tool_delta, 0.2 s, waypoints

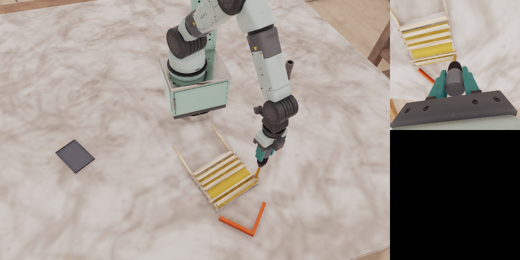R 237 814 545, -1 100 -1, 83 1 55, 36. Camera 1010, 0 78 62, 100 0 0

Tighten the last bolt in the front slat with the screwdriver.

R501500500498500500465
